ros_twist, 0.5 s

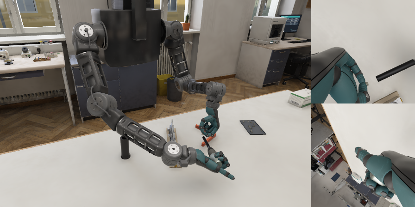R 685 56 182, 41 76 50, 37 37 -86, 0, tips 66 95 80, 22 37 72, 5 32 65, -11 36 71. L 474 121 119, -8 -78 -62, -44 -52 73, 0, tips 18 -39 107, 19 -52 108, 6 -43 69, -10 -41 61. Base. Camera 997 -493 685, -74 49 -46, 55 84 1

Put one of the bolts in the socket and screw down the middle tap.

right_twist: {linear: {x: 0.000, y: 0.000, z: 0.000}, angular: {x: 0.00, y: 0.00, z: 0.00}}
right_gripper: {position: 0.000}
right_thumb: {thumb_x: 0.000, thumb_y: 0.000, thumb_z: 0.000}
right_index: {index_x: 0.000, index_y: 0.000, index_z: 0.000}
right_middle: {middle_x: 0.000, middle_y: 0.000, middle_z: 0.000}
right_ring: {ring_x: 0.000, ring_y: 0.000, ring_z: 0.000}
left_twist: {linear: {x: -0.003, y: 0.001, z: 0.000}, angular: {x: 0.00, y: 0.00, z: 0.00}}
left_gripper: {position: 0.000}
left_thumb: {thumb_x: 0.000, thumb_y: 0.000, thumb_z: 0.000}
left_index: {index_x: -0.001, index_y: -0.001, index_z: 0.002}
left_middle: {middle_x: 0.000, middle_y: 0.000, middle_z: 0.003}
left_ring: {ring_x: 0.000, ring_y: 0.000, ring_z: 0.000}
cmd_vel: {linear: {x: 0.000, y: 0.000}, angular: {z: 0.000}}
